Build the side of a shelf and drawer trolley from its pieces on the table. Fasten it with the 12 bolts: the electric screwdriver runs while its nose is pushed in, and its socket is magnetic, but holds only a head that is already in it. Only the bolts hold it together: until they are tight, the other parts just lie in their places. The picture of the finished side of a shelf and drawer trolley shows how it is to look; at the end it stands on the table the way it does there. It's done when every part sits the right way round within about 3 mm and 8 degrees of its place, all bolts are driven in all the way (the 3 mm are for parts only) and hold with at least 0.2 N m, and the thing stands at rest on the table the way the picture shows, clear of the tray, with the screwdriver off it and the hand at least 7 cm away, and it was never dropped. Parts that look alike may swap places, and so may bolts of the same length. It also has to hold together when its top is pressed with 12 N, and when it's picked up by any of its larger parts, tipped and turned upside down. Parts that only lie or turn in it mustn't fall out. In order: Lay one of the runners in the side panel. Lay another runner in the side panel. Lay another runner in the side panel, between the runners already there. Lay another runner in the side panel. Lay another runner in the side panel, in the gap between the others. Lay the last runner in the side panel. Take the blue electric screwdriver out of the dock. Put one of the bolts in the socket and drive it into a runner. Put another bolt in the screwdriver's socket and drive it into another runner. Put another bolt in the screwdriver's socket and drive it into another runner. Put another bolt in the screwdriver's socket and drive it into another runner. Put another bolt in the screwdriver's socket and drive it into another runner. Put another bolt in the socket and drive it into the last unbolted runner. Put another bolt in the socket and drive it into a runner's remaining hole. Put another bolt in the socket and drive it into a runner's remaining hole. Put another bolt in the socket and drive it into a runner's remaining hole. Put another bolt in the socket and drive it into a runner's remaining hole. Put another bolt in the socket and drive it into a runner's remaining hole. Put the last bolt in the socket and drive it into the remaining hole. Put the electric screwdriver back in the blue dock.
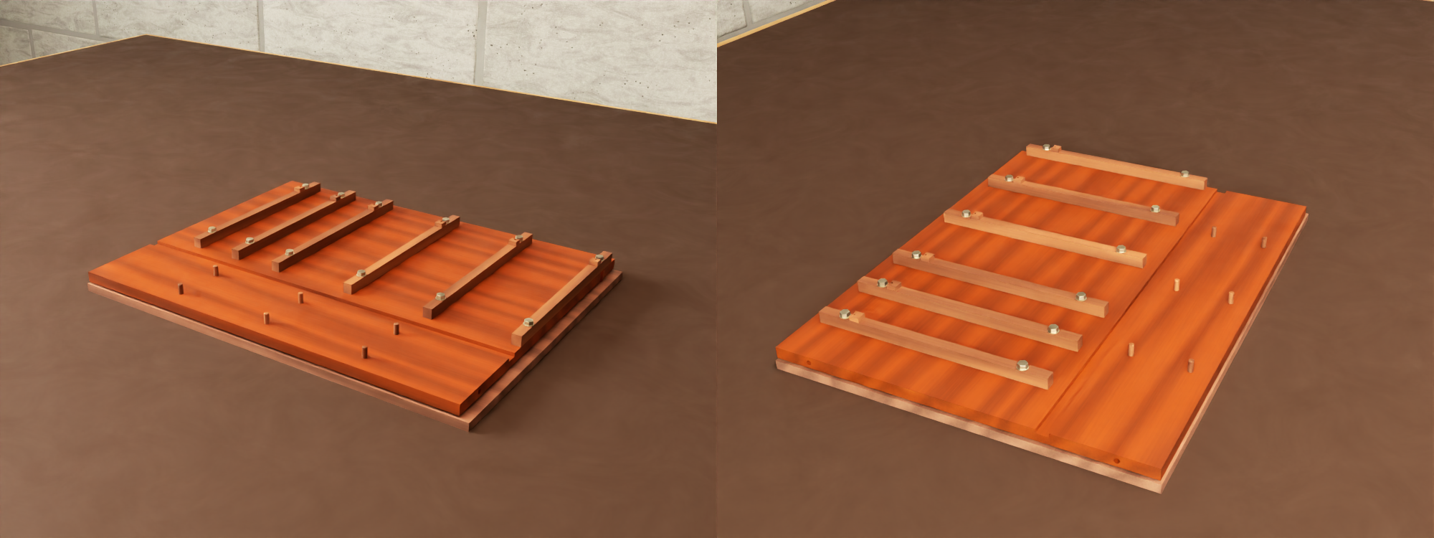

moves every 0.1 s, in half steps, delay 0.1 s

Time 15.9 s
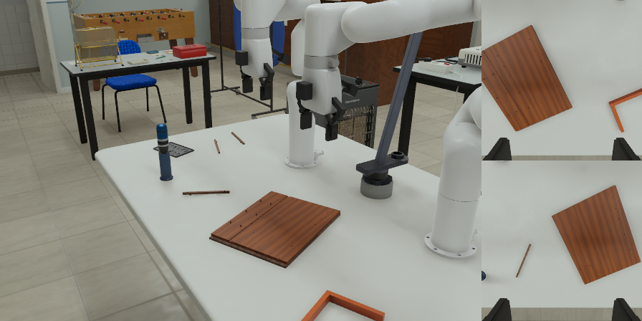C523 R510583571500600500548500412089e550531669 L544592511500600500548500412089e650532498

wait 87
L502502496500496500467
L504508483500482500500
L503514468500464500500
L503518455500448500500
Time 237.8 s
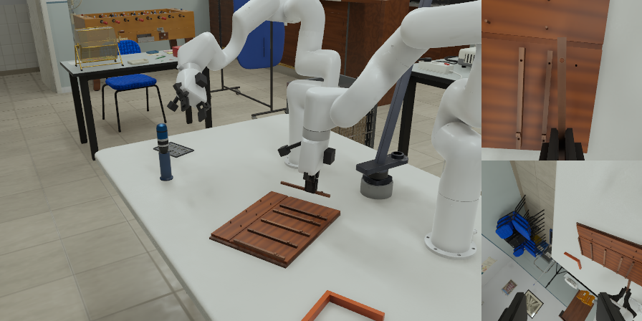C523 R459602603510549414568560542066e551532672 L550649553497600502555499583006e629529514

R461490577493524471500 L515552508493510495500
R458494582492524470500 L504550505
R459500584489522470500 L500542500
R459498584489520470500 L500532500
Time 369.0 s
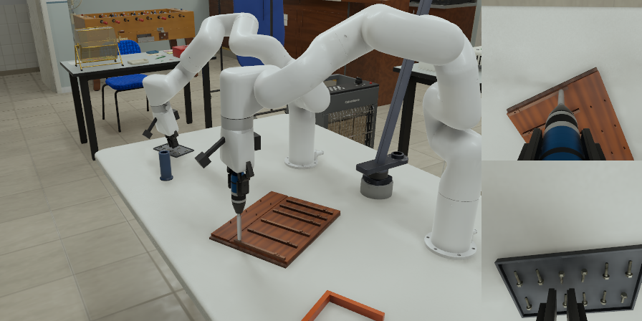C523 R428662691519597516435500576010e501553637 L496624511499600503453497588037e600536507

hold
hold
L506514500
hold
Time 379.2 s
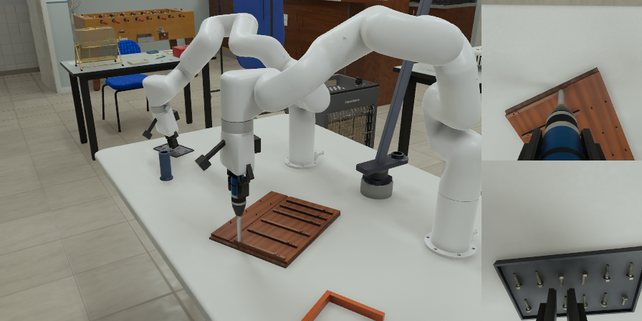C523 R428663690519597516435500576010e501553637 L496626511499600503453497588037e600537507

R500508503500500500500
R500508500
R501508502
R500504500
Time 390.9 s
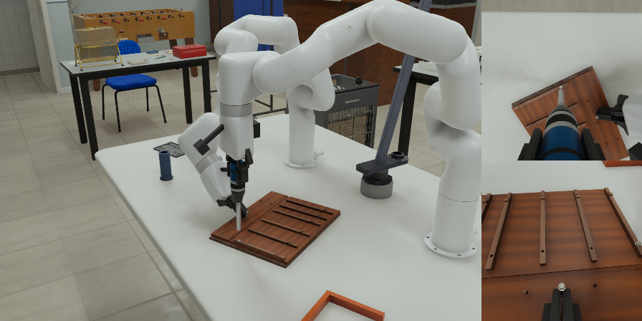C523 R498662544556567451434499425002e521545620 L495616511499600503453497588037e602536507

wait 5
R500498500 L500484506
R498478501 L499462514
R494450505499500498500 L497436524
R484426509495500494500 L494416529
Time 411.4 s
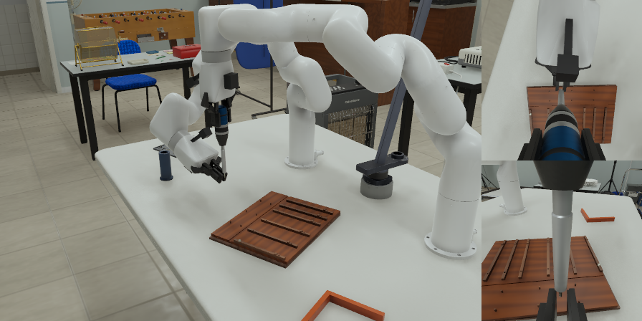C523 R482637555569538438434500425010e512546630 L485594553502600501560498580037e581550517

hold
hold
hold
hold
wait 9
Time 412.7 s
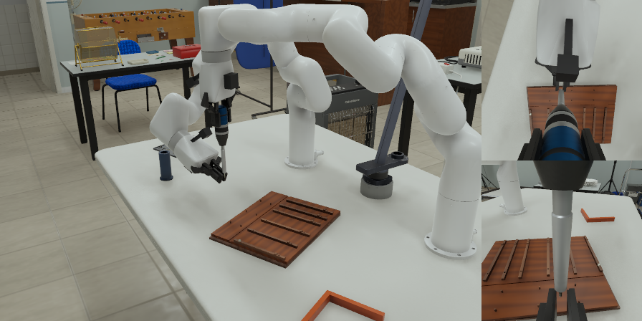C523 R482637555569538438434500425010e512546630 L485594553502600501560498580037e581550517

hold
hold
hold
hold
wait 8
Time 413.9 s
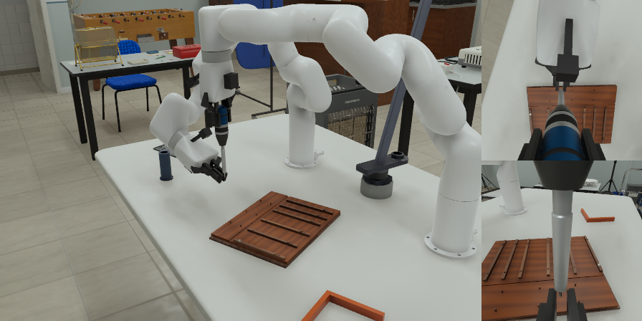C523 R482637555569538438434500425010e512546630 L485594553502600501560498580037e581550517

hold
hold
R492496507
R476486521
R459478541504502499500
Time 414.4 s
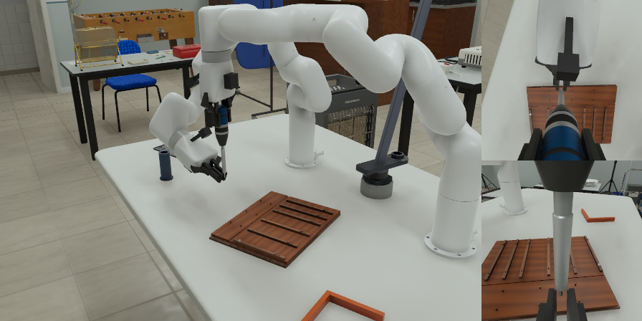C523 R482636556569538439434500425010e512546630 L485594553502600501560498580037e581550517

R452476561514504498500
R456478574526506496500 L503498497500492500500
R458482582534510496500 L509500492500476500500
R465486584539512495500 L514502485498458501500
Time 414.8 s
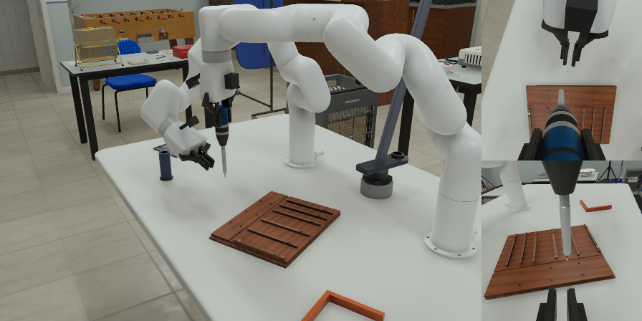C523 R472632570567545441431510429010e512544634 L485594552502600501557498582037e582549517

R465486587539512495500 L521504479498442501500
R468486587537512497500 L527504476500432500500
R471484585537514497500 L527504473500428500500
R470484587538516498500e516488510 L529506469500426500500
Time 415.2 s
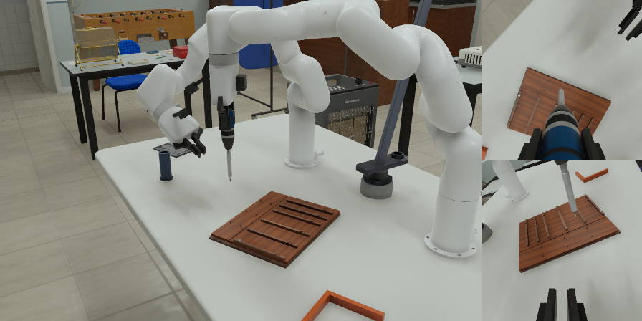C523 R465629588564558449425531442010e515541638 L490595548501600501516499599037e589543515

R468488587538518498500 L535508461498432501500
R468490584537518499500 L546510452498440501500
R464492583537518499500 L557514444500448500500
R464496583537520499500 L566518439500460500500
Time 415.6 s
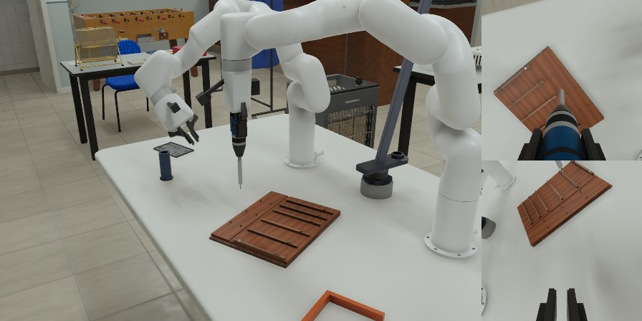C523 R458626606558570458419545463010e518539640 L498598539500600501468499595037e600537512

R467500580535520501500 L569522434500476500500
R468502584535520504500 L571522435500486500500
R469504589535522504500 L573524428
R468504587534522505500 L570522431
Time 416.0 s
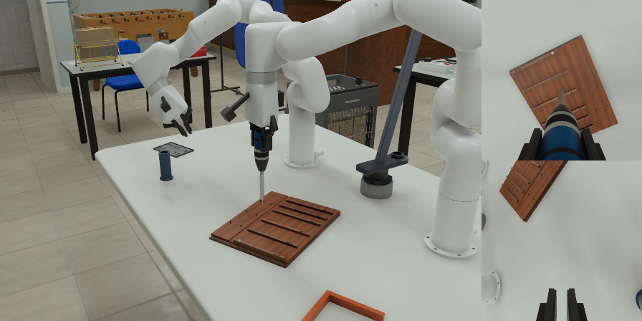C523 R450626627551581471414551492010e518539642 L515604523500600501452499588037e621530510

R465504587532524506500 L569522434
R464504583532524506500 L563526439
R463508586534524508500 L553538451
R463510586532524509500e490506495 L536546465
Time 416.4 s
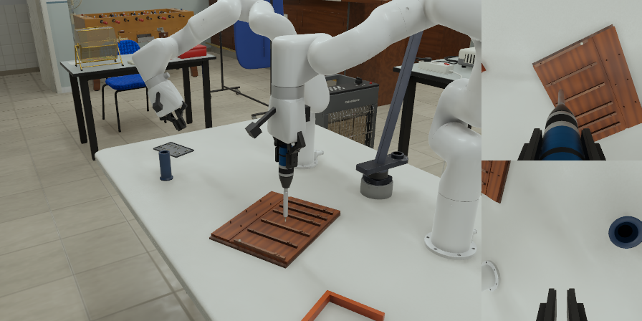C523 R443628645543589483413546520010e516540644 L528610510500600501452499588037e634529509

R465512590531526510500 L518542484
R466518586531526510500 L505528496
R469526586529528512500 L500512500
R467530580528528513500
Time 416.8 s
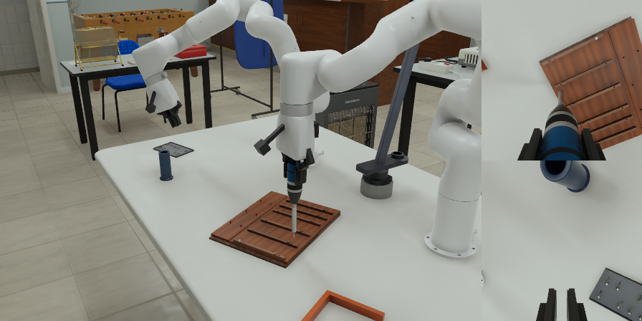C523 R436631662535593494416534543010e514541643 L530617508500600501452499588037e634529509

R465534579529528515500
R465538576529528515500 L500498500
R468538576527526516500
R471544570523524517500e477520489
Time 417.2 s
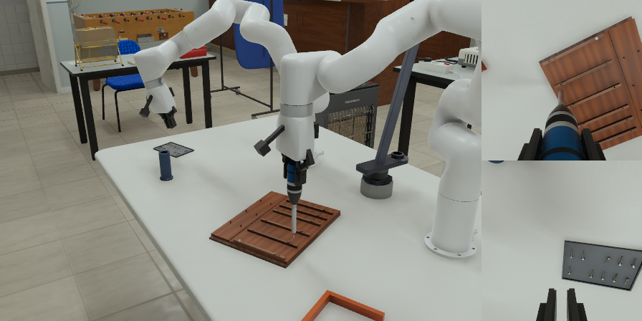C523 R429638679526596507425516565010e510544643 L530617508500600501452499588037e634529509

R476558564519522515500
R484574549514514509500
R488584535508508506500
R493580519
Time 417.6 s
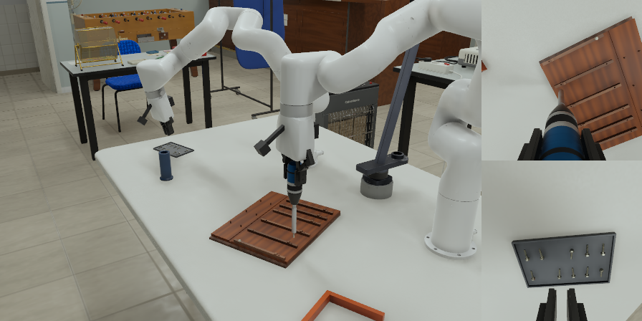C523 R424650692520597516434501575010e504549641 L530617508500600501452499588037e634529509

R495562512
R497538505
R498518501
R500506500
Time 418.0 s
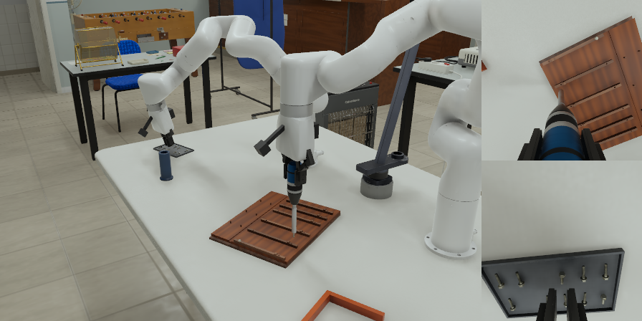C523 R423662694519597516435500576010e498555642 L530617508500600501452499588037e634529509

hold
hold
hold
hold
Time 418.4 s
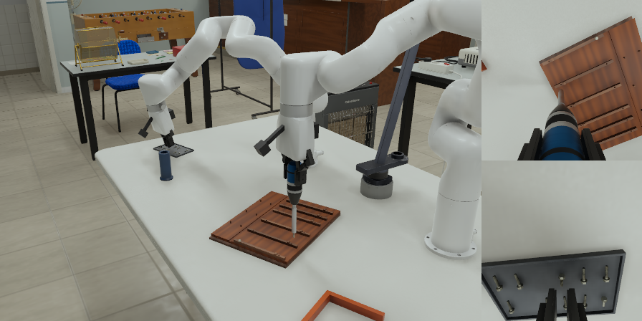C523 R423662694519597516435500576010e498555642 L530617508500600501452499588037e634529509

hold
hold
hold
hold
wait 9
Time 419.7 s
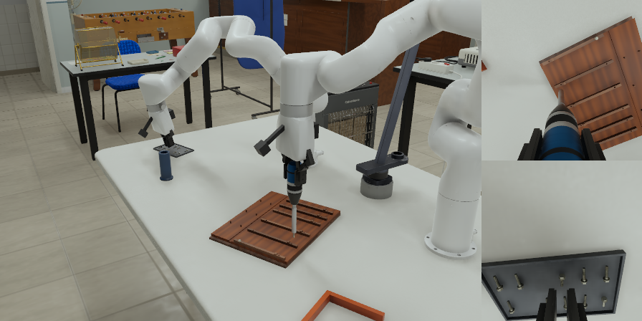C523 R423662694519597516435500576010e498555642 L530617508500600501452499588037e634529509

hold
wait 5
L497500500
L495506497
L493510495498500501500
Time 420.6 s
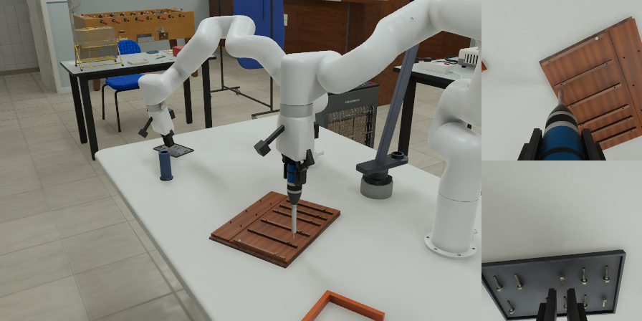C523 R423662694519597516435500576010e498555642 L530617508500600501452499588037e634529509

L495512497
L497510500
L500506500
L500500500
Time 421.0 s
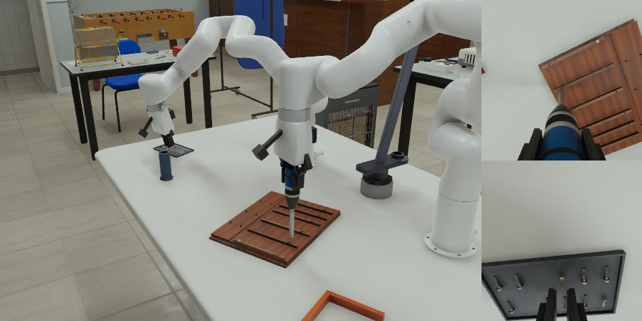C523 R423662694519597516435500576010e498555642 L529620507500600500452500588037e632529509

hold
hold
L500498500
hold
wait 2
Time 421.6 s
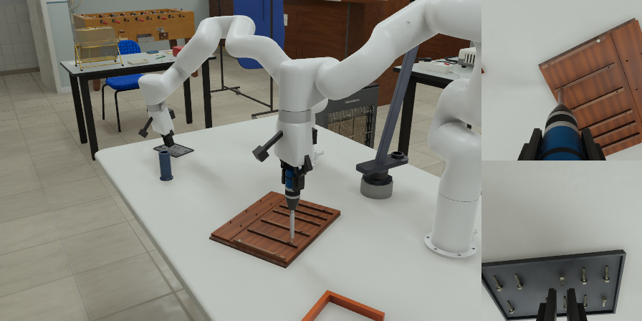C523 R423662694519597516435500576010e498555642 L529621507499600500452500588037e632529509

hold
hold
hold
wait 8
L500500500
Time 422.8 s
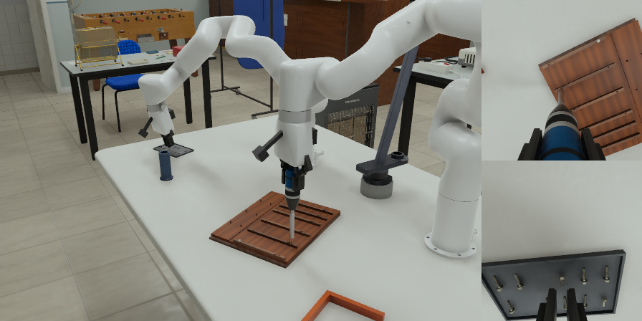C523 R423662694519597516435500576010e498555642 L529621507499600500452500588037e632529509

L500502500
L500504500
hold
L500502500
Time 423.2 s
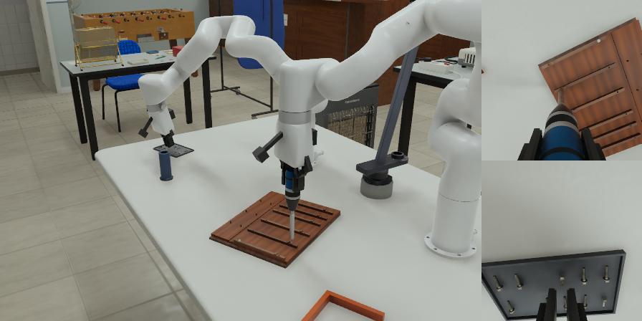C523 R423662694519597516435500576010e498555642 L529621507499600500452500588037e632529509

L500502500
L500504500
L500502500
L500504500
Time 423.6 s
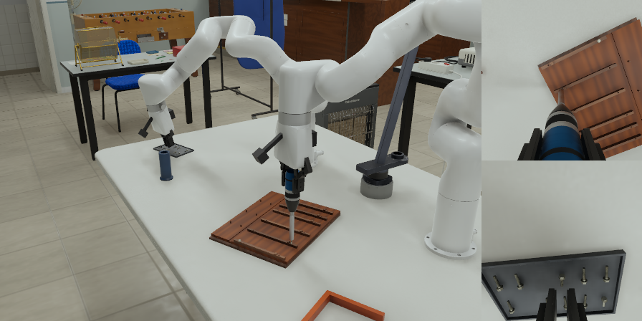C523 R423662694519597516435500576010e498555642 L529622507499600500452500588037e632529509

L500502500
L500502500
L500502500
hold
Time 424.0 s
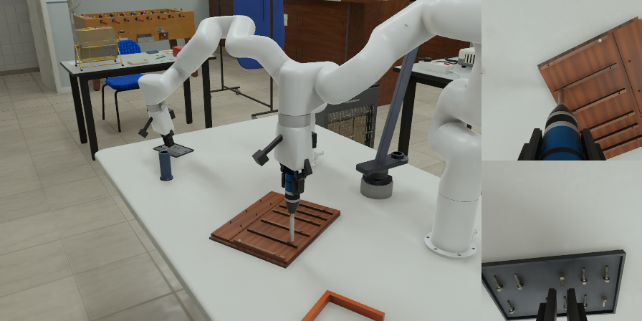C523 R423662694519597516435500576010e498555642 L529623507499600500452500588037e631529509

L500502500
L500498500
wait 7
L500496500
L501494502
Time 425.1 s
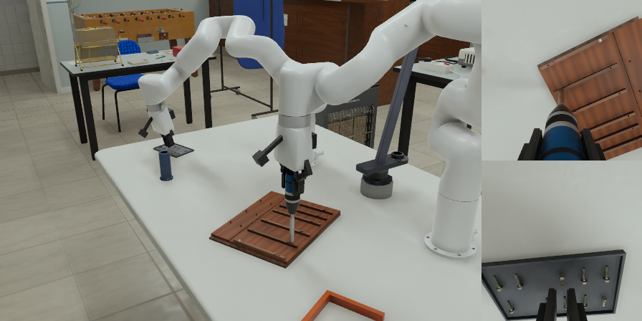C523 R423662694519597516435500576010e498555642 L529624507499600500452500588037e631529509

hold
L501496502
hold
hold
hold
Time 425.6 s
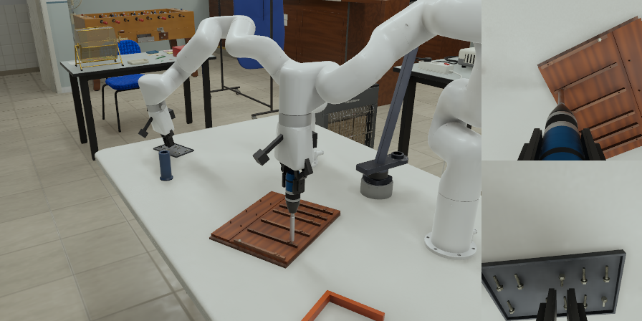C523 R423662694519597516435500576010e498555642 L529623508499600500452500588037e632529509

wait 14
L497498500499500498500
hold
hold
hold
hold
hold
hold
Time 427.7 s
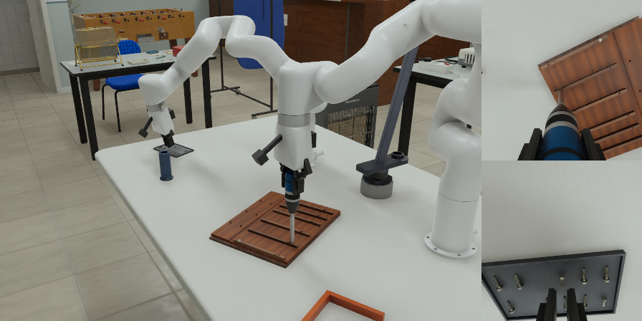C523 R423662694519597516435500576010e498555642 L529623508500600500452500588037e631529509

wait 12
L500500500
hold
L500502500
L500502500
hold
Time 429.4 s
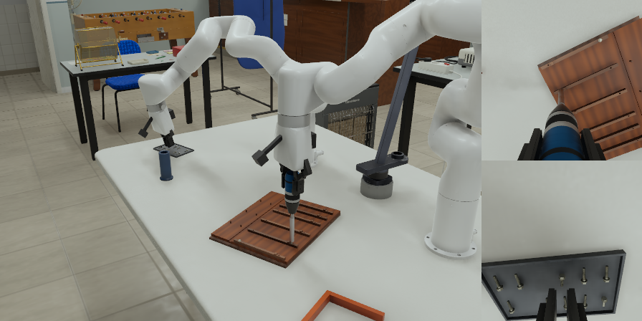C523 R423662694519597516435500576010e498555642 L529624508500600500452500588037e631529509

L500498500
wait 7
L500500500
L503502500
hold
L506506500
L504508499
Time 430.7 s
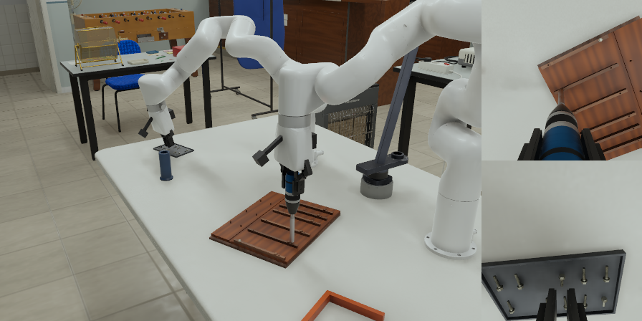C523 R423662694519597516435500576010e498555642 L529624508500600500452500588037e631529509

L506510500
L503512500
L506512500
L506512500
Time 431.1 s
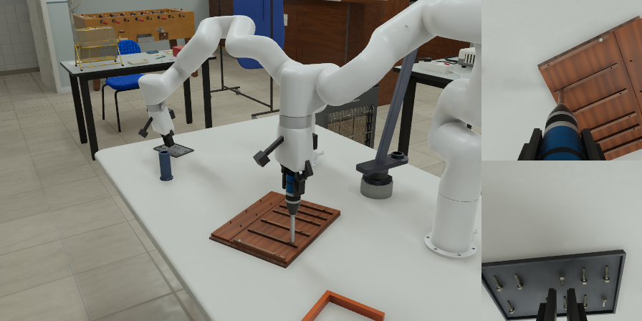C523 R423662694519597516435500576010e498555642 L529624508499600500452500588037e632529509

hold
hold
hold
hold
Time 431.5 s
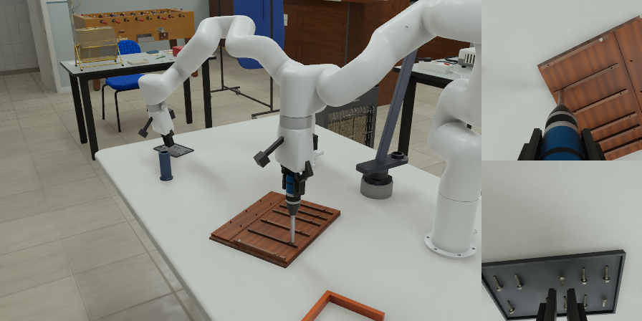C523 R423662694519597516435500576010e498555642 L530625508499600499452500588037e632529509

hold
hold
hold
hold
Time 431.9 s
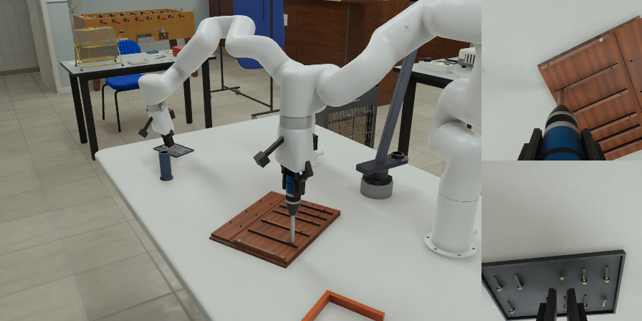C523 R423662694519597516435500576010e498555642 L530625508499600499452500588037e632529509

L503512500
hold
hold
hold
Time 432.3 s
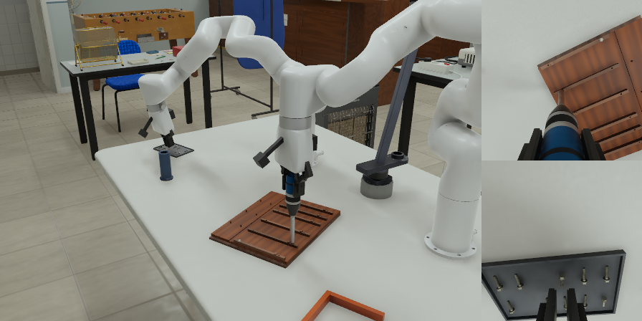C523 R423662694519597516435500576010e498555642 L529625508499600499452500588037e631529509

hold
hold
hold
hold
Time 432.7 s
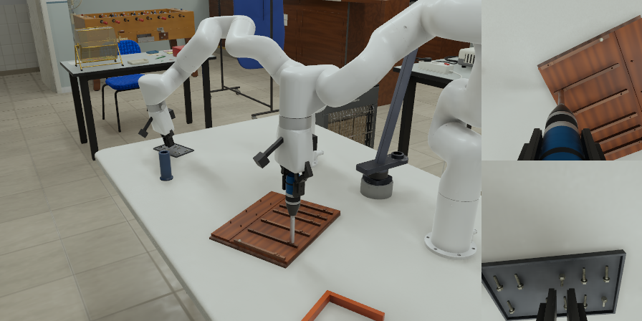C523 R423662694519597516435500576010e498555642 L529625508499600499452500588037e631529509

L506510500
hold
L506512500
hold
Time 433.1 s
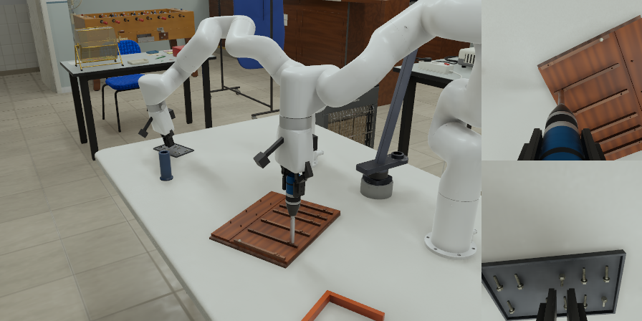C523 R423662694519597516435500576010e498555642 L530625508499600499452500588037e632529509

hold
L503512500
hold
L506512500
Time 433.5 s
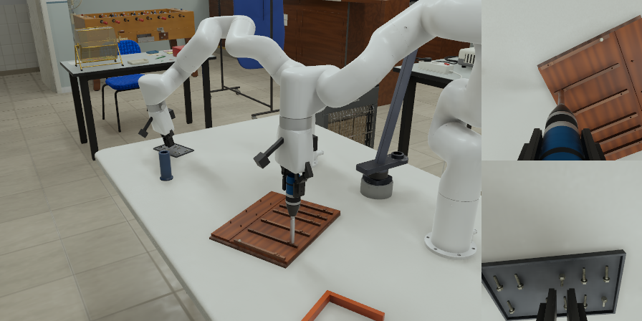C523 R423662694519597516435500576010e498555642 L529625508499600499452500588037e631529509

L506512500
hold
hold
hold
